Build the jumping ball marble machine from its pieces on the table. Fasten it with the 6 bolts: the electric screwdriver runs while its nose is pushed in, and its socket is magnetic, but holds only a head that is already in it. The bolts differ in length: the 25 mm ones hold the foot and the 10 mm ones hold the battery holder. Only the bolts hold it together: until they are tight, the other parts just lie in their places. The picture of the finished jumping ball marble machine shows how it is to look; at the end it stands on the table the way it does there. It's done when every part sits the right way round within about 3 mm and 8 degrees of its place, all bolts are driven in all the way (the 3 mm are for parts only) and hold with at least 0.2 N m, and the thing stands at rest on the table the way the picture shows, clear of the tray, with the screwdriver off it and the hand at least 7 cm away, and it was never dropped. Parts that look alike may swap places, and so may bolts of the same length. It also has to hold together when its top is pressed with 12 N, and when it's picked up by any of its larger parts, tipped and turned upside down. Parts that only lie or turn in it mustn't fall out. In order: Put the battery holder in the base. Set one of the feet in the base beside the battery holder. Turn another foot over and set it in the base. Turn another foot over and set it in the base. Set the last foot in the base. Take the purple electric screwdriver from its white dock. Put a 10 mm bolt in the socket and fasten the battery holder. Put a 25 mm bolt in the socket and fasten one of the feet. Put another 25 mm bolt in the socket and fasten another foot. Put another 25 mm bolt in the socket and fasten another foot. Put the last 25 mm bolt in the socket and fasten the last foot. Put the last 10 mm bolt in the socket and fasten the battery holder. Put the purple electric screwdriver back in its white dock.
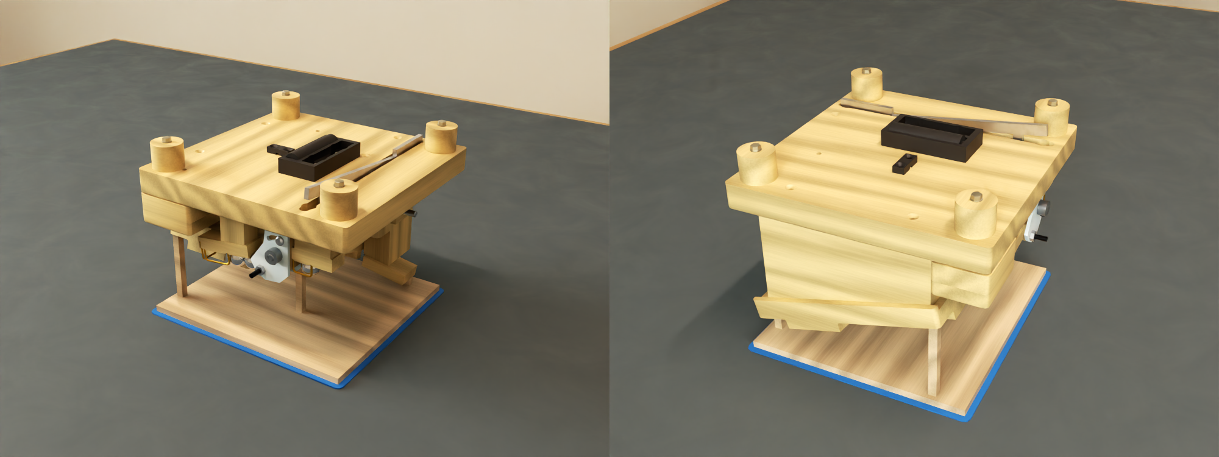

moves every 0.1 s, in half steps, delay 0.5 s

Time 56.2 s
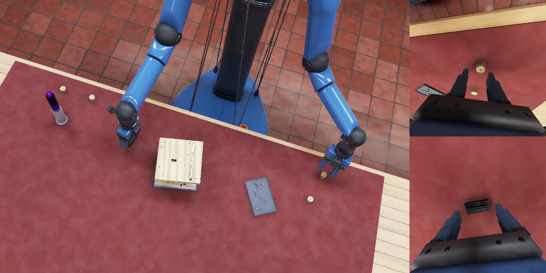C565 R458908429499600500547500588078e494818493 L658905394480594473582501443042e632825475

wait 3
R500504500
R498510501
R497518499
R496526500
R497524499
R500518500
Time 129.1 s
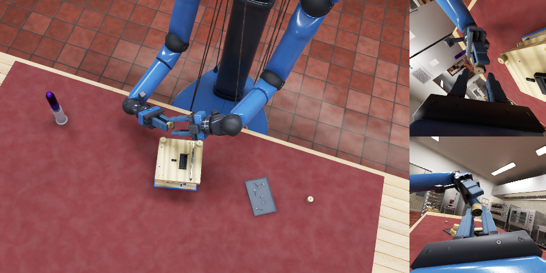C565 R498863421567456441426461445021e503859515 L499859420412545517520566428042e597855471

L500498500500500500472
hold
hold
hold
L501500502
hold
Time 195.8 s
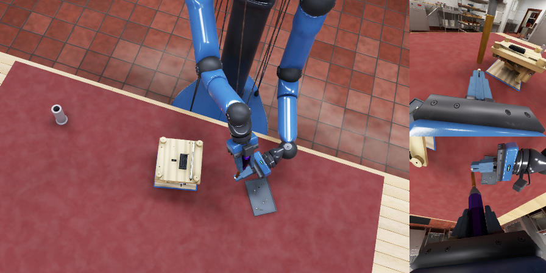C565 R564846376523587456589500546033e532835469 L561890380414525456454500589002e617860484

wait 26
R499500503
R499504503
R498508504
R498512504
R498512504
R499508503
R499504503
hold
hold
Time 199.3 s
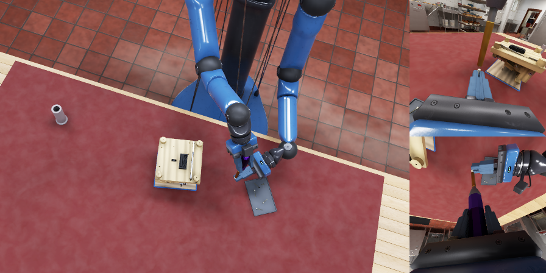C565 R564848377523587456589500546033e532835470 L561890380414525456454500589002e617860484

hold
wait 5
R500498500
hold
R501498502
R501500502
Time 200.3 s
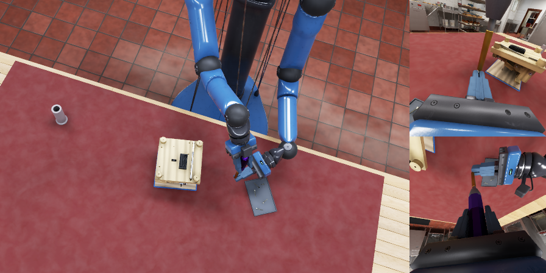C565 R563850377523587456589500546033e532837471 L561890380414525456454500589002e617860484

hold
R497500502
R498500501
R500498500500502500500
R499498498500514500500
R497498499500530500500
R497498502498538501500
R497500502498538501500
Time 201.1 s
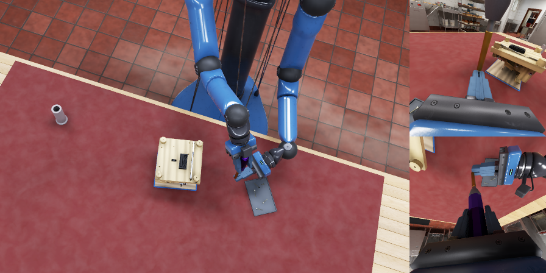C565 R563851377523587456589500546033e532837471 L561891380414525456454500589002e617860484

R496500500500538500500
R495498499499538498500
R496498500499538498500
R496498500500538500500
R497498502500538500500
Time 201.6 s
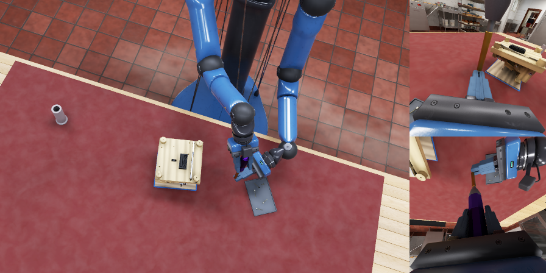C565 R563851377512587451597501524033e534837472 L561891380414525456454500589002e617860484

R497498502499538498500
R497500502499536498500
R497498502499536498500
R495496503499538498500
R498496504499536498500
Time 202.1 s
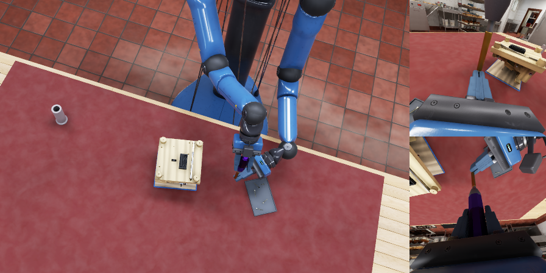C565 R561851376493587450599500487033e538836472 L561890380414525456454500589002e617860484

R499498503500522500500
R501498502500508500500
hold
hold
hold
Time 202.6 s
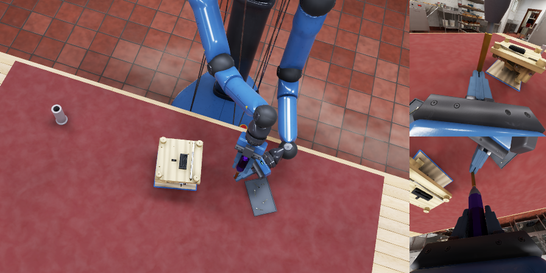C565 R560851377476586455588500452033e543832470 L561890380414525456454500589001e617860484

hold
R500496500501500497500
hold
hold
hold
hold
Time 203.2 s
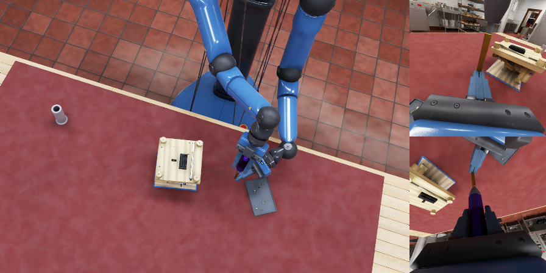C565 R560851377473586457585500447033e544830469 L561890380414525456454500589001e617860484

hold
hold
hold
hold
hold
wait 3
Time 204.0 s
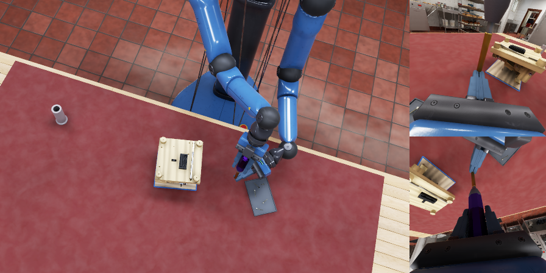C565 R560851377473587458585500447033e544830469 L561890380414525456454500589001e617860484

hold
hold
hold
hold
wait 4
L498500501500500500514
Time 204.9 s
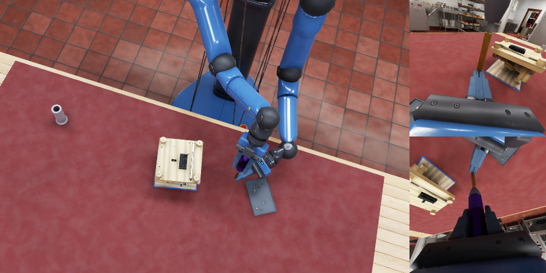C565 R560851377473587458585500447033e544830469 L561890380414525456454500589001e617860484

L498500501500500500512
hold
L501498502
hold
R493494500 L505498501
R483490498 L511498503
R466484501500498500500 L520496502
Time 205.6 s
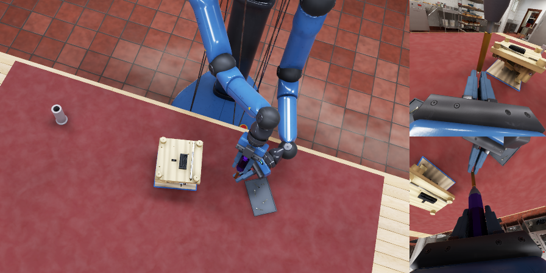C565 R560851377474587457585499447033e544830469 L561891380414525456454500589015e617860484

R450478506500496500500 L528498500
R436476509498492501500 L535502493505498493500
R425474514500488500500 L539508484511496482500
R420476521500486500500 L541516479520496467500
R419476524500486500500 L543524478533492453500
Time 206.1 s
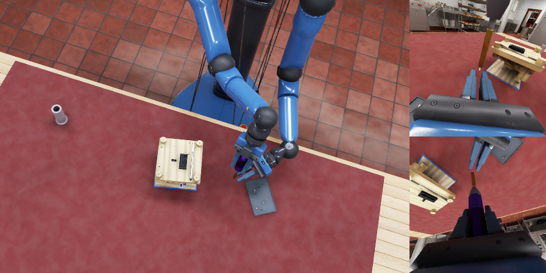C565 R557850377474587457585499447033e543830469 L563890381414525456454500589013e617860485

R419478524501486502500 L546526476540488445500
R419478524501486502500 L546528476543488438500
R421482523500486500500 L546528476544488436500
R424490521502488499500 L547528477544488436503
R438502517502492499500 L547528477544488436500
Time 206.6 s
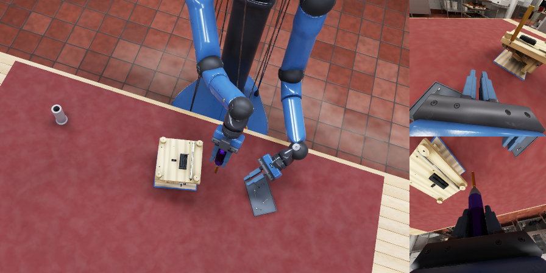C565 R537844380479587455590499456033e533836471 L574893377422546458452498587013e619860482

R457514513500494500500 L545526481541488439500
R479518508 L538526485534492450495
R493516504 L530526487526496464494
R501508502 L518524492514498480500
R503502501 L509522495505498493504
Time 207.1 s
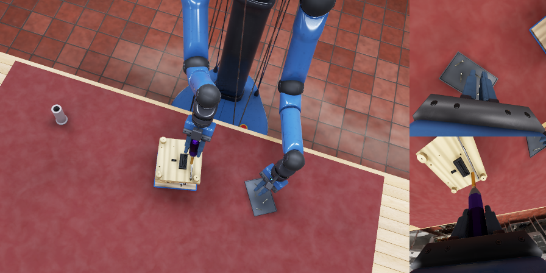C565 R516840387485587453595499468033e521841474 L587901370469593480439496579013e615854464

R502500503 L504516500
R501500502 L500508500
R501500502
hold
hold
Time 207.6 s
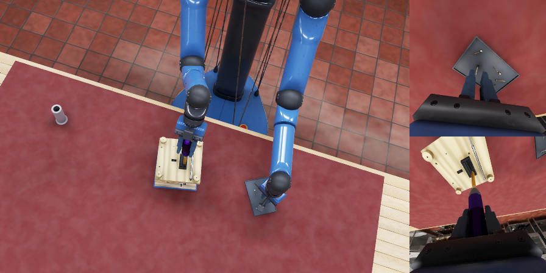C565 R511844388486587453595499470033e517843477 L596908366503600503433500574012e608842443

hold
hold
hold
hold
hold
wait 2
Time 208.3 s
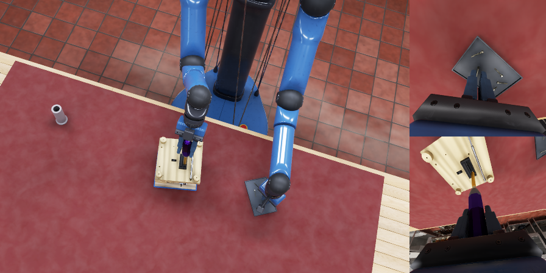C565 R512845388486587453595499470033e517844478 L596910366503600503433500574010e608841442

hold
hold
hold
hold
hold
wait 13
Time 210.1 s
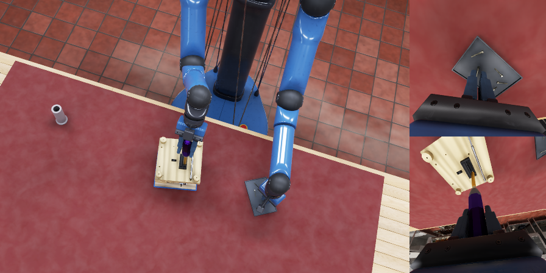C565 R512845388486587453595499470033e517844478 L596910366503600503433500574010e608841442

hold
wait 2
R500500500
R499504498
R501508497
R502508499
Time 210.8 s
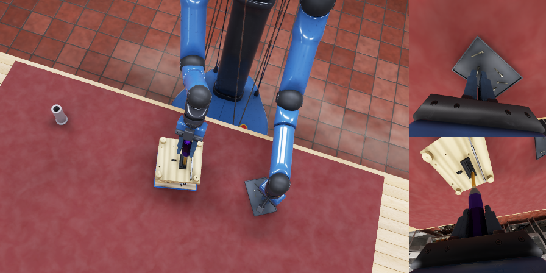C565 R512845388486587453595499470033e517844478 L596910366503600503433500574010e608841442

R501506502
R501504502
R500502500
hold
hold
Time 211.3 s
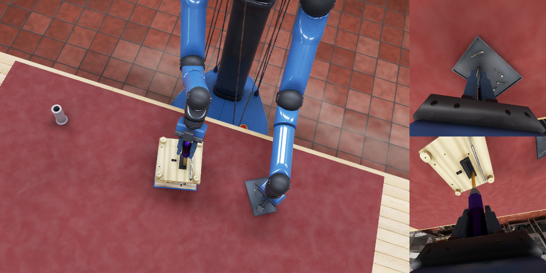C565 R512846387486587453595499470033e517844478 L596910366503600503433500574010e608841442

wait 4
R500502500
R500506500
R500508500
R500508500
R499508498
R497510499
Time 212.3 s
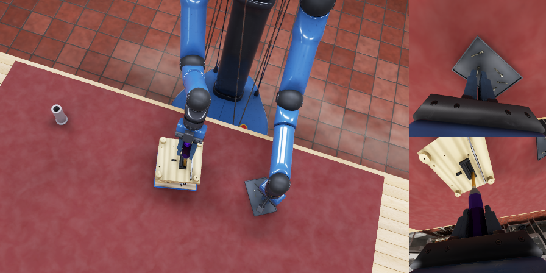C565 R512848387486587453595499470033e517844479 L596910366503600503433500574010e608841442

hold
R499508498
hold
R501510497
hold
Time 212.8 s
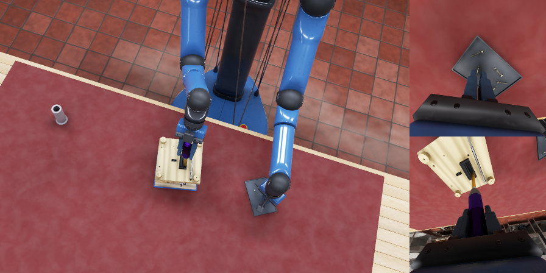C565 R512848387486587453595499470033e517845479 L596910366503600503433500574010e608841442

R500508500
R497508499
R497510499
hold
R499510498
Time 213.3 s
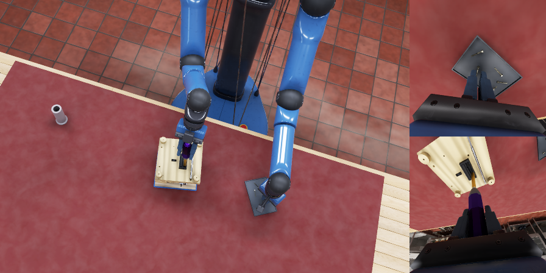C565 R512849387486587453595499470033e517845479 L596910366503600503433500574010e608841442

hold
hold
hold
hold
hold
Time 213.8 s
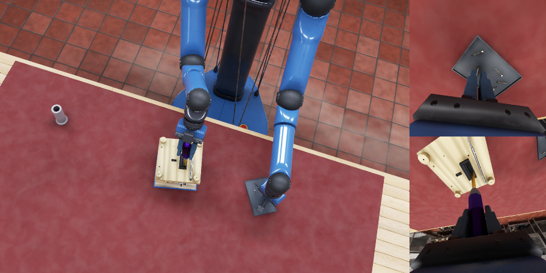C565 R512849387486587453595499470033e517845479 L596910366503600503433500574010e608841442

R499510498
hold
R500510500
R501510502
hold
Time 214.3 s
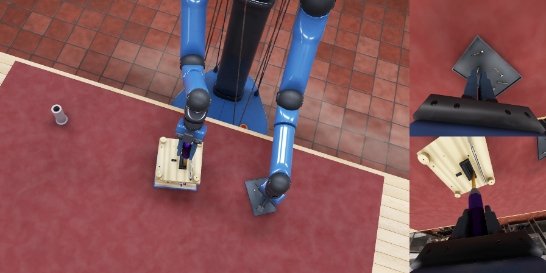C565 R512849387486587453595499470033e517845479 L596910366503600503433500574010e608841442

hold
hold
R500512500
hold
hold
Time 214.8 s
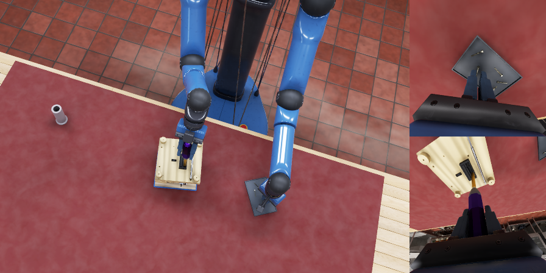C565 R512849387486587452595499470033e517845480 L596910366503600503433500574010e608841442

hold
hold
R500512500
hold
hold
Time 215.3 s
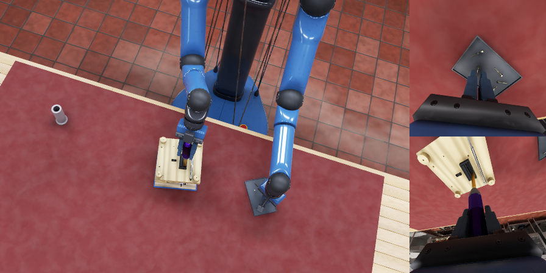C565 R512849387485587452595499470033e517845480 L596910366503600503433500574010e608841442

hold
hold
R498512501
hold
R500512500
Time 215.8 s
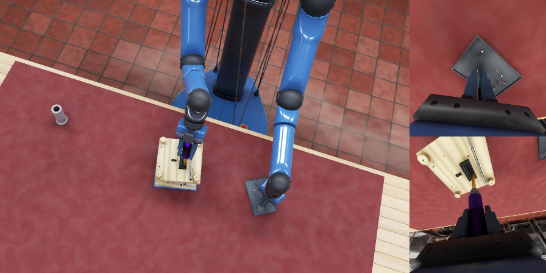C565 R512850387485587452595499470033e517845480 L596910366503600503433500574010e608841442

hold
hold
hold
hold
hold
hold
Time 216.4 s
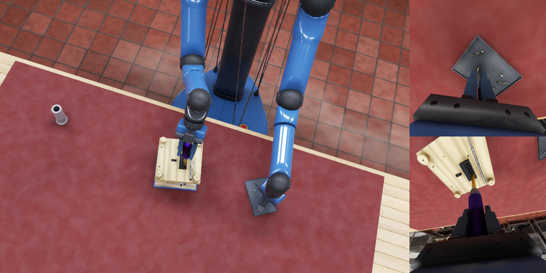C565 R512850387485587452595499470033e517845480 L596910366503600503433500574010e608841442

hold
hold
hold
hold
hold
hold
